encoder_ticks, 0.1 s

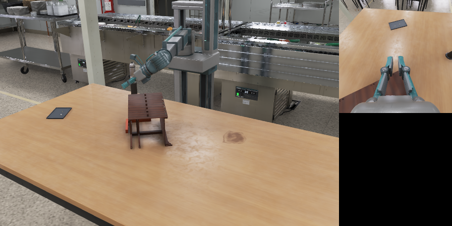R joints -24 94 217 217 -55 -98 -86, 919 187 210, 25 -78 -57, -96 -27 -5, 13. Torso joints 555. Base. Camera 2161 1266 763, -76 -50 -40, -54 84 -3
1773,3113,217,217,1423,937,1074,13,555,0,0,2048

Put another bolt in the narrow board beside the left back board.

1845,3127,220,220,1521,930,1088,13,555,0,0,2048
